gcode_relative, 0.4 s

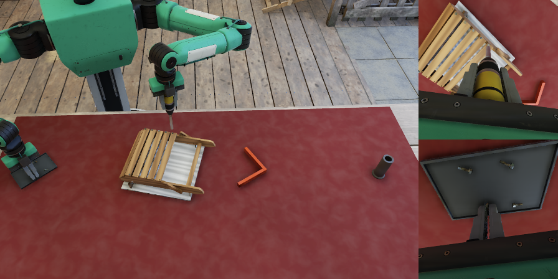R 451 -387 17, 23 10 -97, -37 93 0, 4. L 523 152 243, 0 0 -100, 3 100 0, 34. Base. Camera 1401 -94 1136, -58 27 -77, 41 91 1

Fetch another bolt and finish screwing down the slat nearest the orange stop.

T1 G91 G1 X-1.8 Y-0.3 Z-0.2 A-4.8 B11.6 C-0.3 S7.2
T2 G91 G1 X0.5 Y0.4 Z-0.3 A0.0 B0.0 C0.0 S0.3
